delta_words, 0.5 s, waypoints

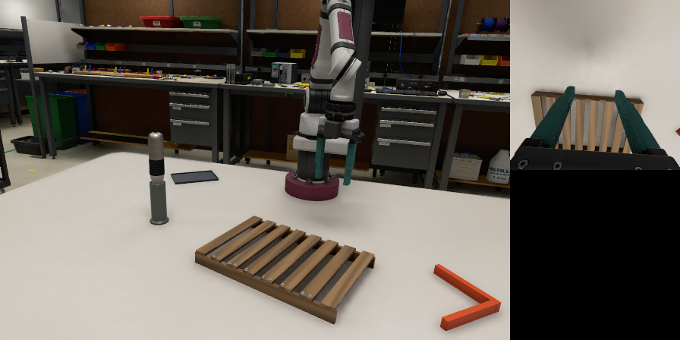R 191 276 822, -1 100 0, 82 1 -57, 60. Camera 428, 1 31 95, 100 -3 0

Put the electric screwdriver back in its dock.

R right 7 down 46 ccw 1 tipright 1
